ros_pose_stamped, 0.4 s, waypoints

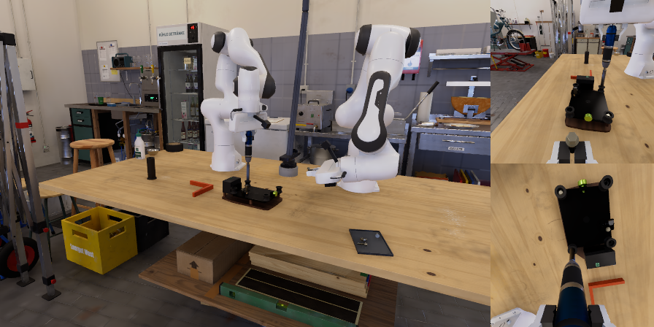R 366 -50 1006, 0 0 -100, 97 -26 0, 30. L 464 249 923, 8 -98 -20, -100 -8 0, 4. Camera 1516 540 1229, -86 -45 -25, -47 88 0
right_pose: {position: {x: 0.3658, y: -0.0498, z: 1.0062}, orientation: {x: -0.793, y: -0.609, z: 0.002, w: 0.001}}
right_gripper: {position: 0.0299}
left_pose: {position: {x: 0.4638, y: 0.2492, z: 0.9226}, orientation: {x: 0.570, y: -0.524, z: 0.466, w: 0.429}}
left_gripper: {position: 0.0039}

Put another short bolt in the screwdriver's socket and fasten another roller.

right_pose: {position: {x: 0.3660, y: -0.0510, z: 1.0030}, orientation: {x: -0.793, y: -0.609, z: 0.001, w: 0.001}}
right_gripper: {position: 0.0000}
left_pose: {position: {x: 0.4639, y: 0.2397, z: 0.9204}, orientation: {x: 0.570, y: -0.523, z: 0.466, w: 0.429}}
left_gripper: {position: 0.0000}
